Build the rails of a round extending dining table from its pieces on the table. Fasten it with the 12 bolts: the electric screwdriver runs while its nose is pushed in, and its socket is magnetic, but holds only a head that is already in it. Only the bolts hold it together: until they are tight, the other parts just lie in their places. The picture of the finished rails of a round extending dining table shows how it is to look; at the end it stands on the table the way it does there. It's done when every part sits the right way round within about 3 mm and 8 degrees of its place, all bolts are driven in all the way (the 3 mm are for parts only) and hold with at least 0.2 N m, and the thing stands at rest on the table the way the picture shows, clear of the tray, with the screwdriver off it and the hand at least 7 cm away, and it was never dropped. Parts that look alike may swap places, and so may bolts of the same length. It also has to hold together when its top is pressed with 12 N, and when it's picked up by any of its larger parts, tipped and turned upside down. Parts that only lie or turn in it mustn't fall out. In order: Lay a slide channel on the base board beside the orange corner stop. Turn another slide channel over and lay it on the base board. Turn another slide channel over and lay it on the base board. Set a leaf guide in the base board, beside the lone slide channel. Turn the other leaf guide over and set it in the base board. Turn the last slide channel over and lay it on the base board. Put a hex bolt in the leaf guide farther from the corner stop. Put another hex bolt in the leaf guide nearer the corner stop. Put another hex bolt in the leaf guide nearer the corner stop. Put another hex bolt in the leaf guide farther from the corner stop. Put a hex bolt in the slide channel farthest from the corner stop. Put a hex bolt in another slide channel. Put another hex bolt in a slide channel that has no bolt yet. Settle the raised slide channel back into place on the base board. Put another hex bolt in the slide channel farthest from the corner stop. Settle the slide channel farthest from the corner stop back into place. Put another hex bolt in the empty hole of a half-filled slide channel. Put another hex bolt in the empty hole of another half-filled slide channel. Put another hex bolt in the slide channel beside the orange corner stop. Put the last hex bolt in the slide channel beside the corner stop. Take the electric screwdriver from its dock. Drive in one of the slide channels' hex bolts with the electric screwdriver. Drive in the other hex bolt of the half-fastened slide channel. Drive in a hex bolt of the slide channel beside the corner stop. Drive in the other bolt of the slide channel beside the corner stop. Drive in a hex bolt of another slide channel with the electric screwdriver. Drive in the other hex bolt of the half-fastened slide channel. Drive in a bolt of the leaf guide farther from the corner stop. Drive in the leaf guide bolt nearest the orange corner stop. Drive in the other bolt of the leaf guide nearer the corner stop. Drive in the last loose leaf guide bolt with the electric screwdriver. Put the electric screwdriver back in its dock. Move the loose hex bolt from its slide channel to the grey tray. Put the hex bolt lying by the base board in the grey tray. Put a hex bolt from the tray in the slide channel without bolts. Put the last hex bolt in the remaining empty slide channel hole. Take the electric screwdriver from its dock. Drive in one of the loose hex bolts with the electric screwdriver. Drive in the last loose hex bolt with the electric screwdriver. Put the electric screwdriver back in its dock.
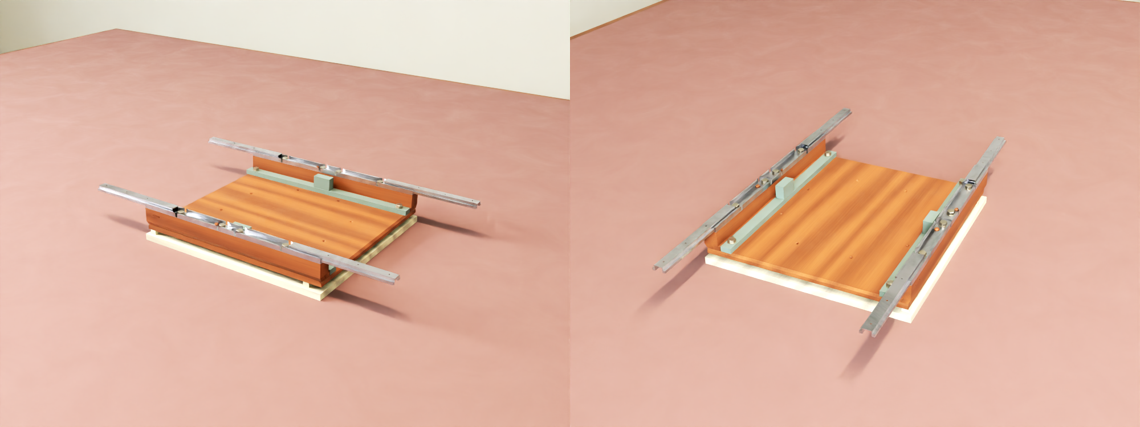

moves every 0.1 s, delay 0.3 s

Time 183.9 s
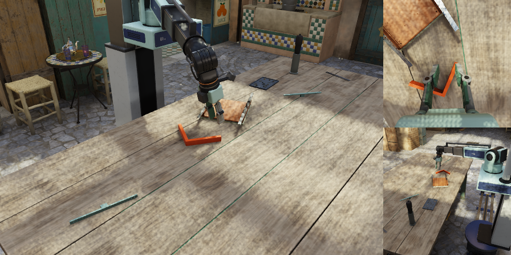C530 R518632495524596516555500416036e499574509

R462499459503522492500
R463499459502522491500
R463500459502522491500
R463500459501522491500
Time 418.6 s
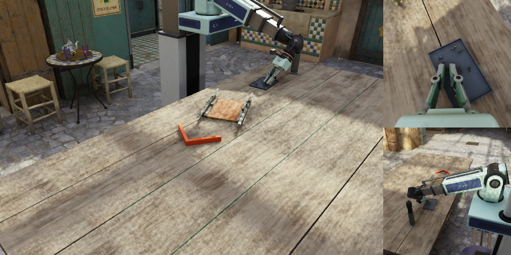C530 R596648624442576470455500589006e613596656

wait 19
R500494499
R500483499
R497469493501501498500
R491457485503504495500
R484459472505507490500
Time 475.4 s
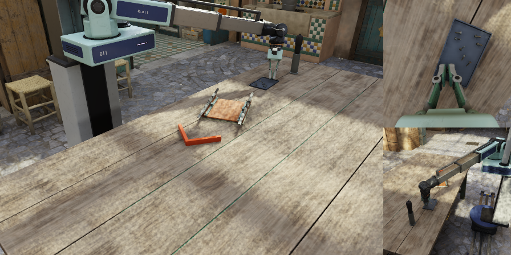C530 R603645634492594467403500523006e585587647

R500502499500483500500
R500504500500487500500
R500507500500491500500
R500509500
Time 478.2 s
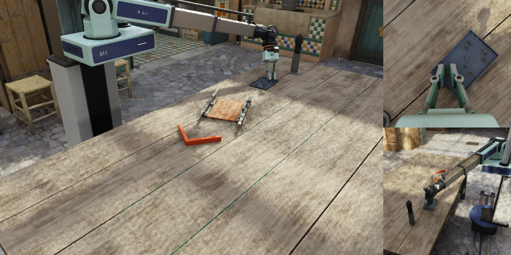C530 R603646635506585447401500488012e577593657

R499499504477500497500
R499499504478500497500
R500499503479500497500
R500499503481500498500
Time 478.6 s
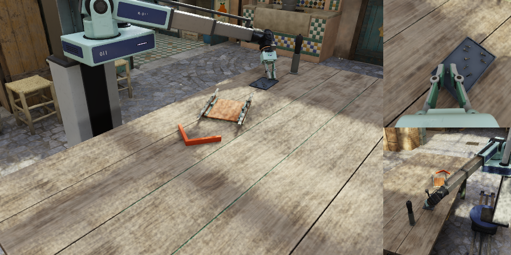C530 R603646635509569428401500488012e576601668

R500499503483500498500
R500499503486500498500
R499499502489500499500
R499500501492500499500
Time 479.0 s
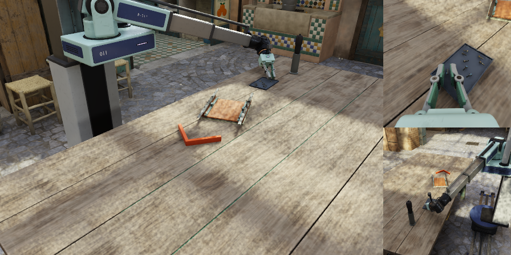C530 R603646637511549413401500488012e575610677

hold
hold
hold
hold
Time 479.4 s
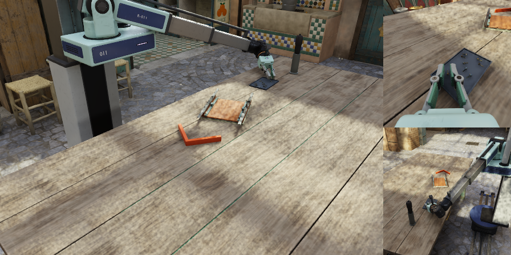C530 R603645637511535407401500488012e575617681

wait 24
R500502500500501500500
R500505500500502500500
R500507500
R500507500
R500506500
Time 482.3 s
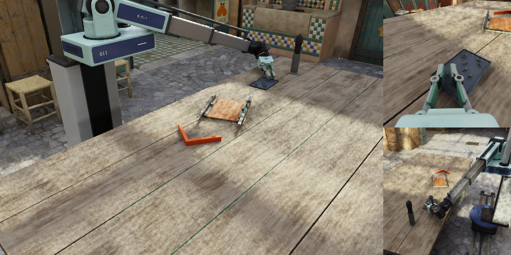C530 R603646637511535407401500488012e576618681

R500506500
hold
hold
hold
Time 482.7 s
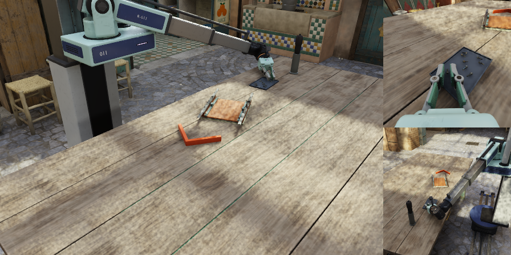C530 R603647637510535407401500490012e576620681

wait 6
R500500500500500500495
hold
hold
hold
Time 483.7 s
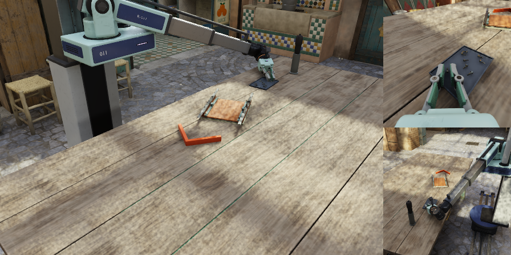C530 R603649637510535407401500490012e576621681

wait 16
R500498500
R500490500
R499478498500501500500
R495464492503502501500
R491455483507503501500
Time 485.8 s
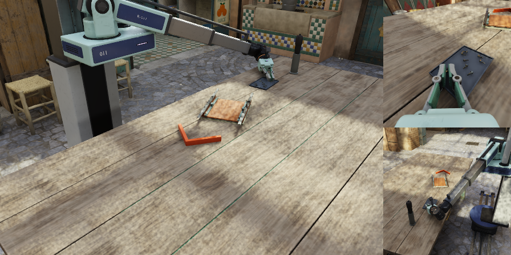C530 R603648637510535407401500490006e576620681

R485458469513504501500
R479469458517506501500
R474484450520507501500
R472494448522508501500
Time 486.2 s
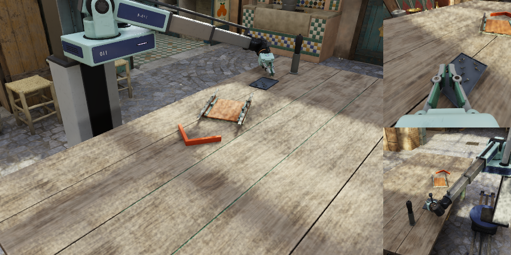C530 R601637634507539408400500492006e575605675

R472500447522508500500
R473501446522508500500
R473501446522507499500
R473501447523507499500
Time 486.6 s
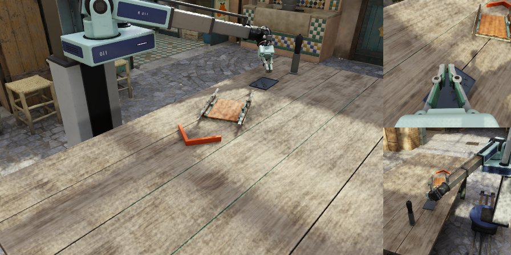C530 R593631618500559419400500500006e569591654

R473501447523508498500
R474501447522508498500
R474501447522508497500
R474501447522508496500
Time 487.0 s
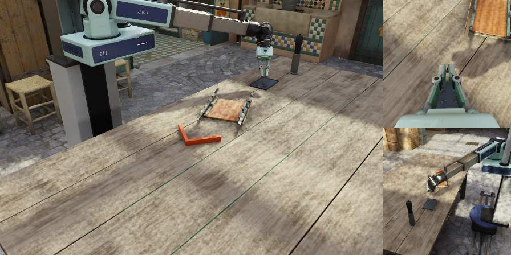C530 R585632603495575434400500507006e564584635

R473501448522508496500
R474501448522508496500
R474501448521508495500
R474501448521508495500
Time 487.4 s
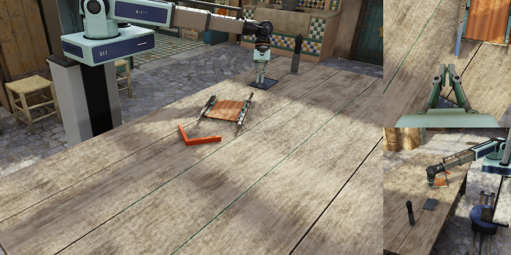C530 R575632583493591459402500518006e554576603

R475500451520507494500
R477501456518506495500
R482505465514505496500
R487510475510504497500
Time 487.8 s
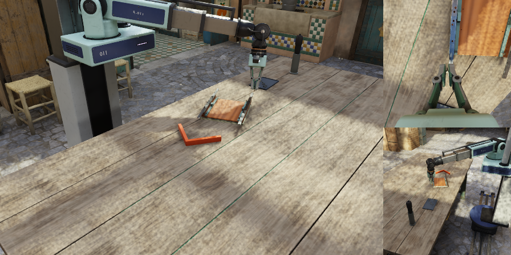C530 R568632568495598480403500526006e547573583

R493513486
R497514494
R499510498
R500506500
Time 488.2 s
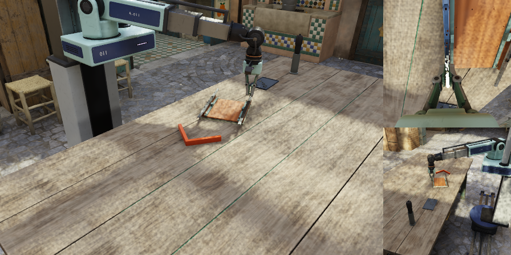C530 R561634556499600498405500532006e538573563

hold
hold
hold
hold
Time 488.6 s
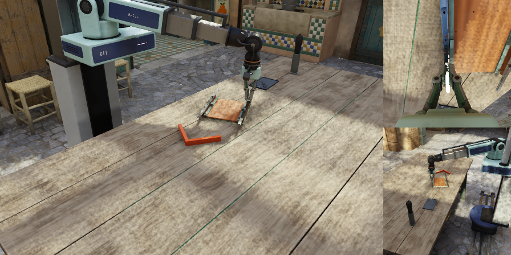C530 R560637554500600500405500532006e537576561

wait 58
R501501500
R501502500
R501503500
hold
hold
hold
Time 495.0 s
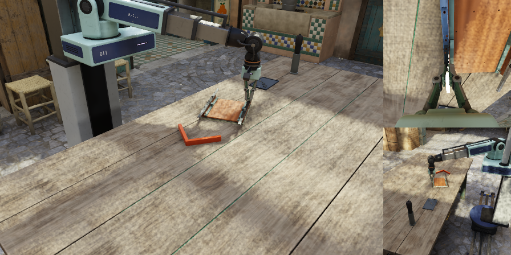C530 R560638554500600500405500532006e537577561

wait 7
R500501500
hold
R500503500
R500503500
R500504500
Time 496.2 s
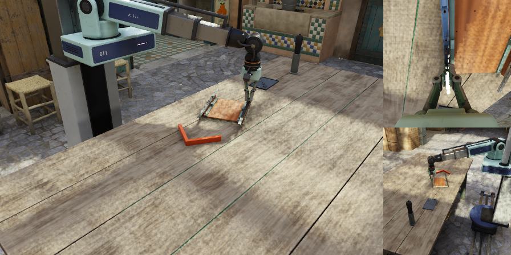C530 R561638554500600500405500532006e537577561

R500504500
R500504500
hold
hold
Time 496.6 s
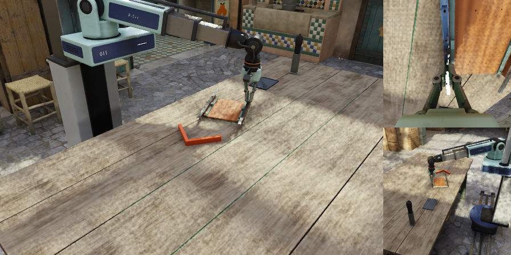C530 R561640554500600500405500532006e537578561

hold
hold
hold
hold
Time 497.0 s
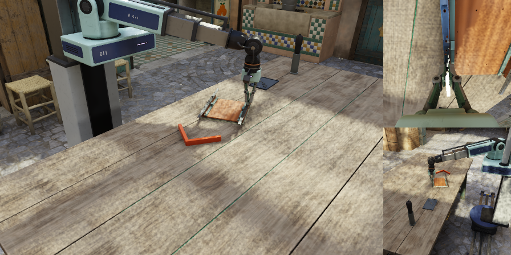C530 R561640554500600500405500532006e537579561

hold
hold
hold
R500500500501499500500
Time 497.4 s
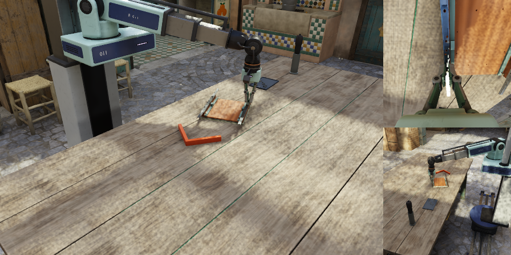C530 R561640554500600500405500532006e537579561

R500500500501498500500
R500501500
R500502500500498500500
hold
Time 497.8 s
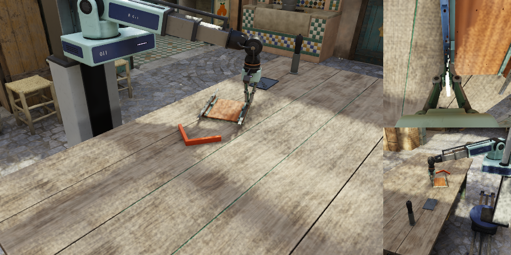C530 R561640554500600500405500532006e537579561

R500502500
hold
hold
hold
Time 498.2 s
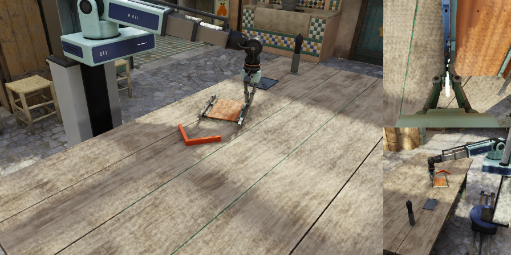C530 R560641554500600500405500530006e537579561

hold
hold
hold
hold
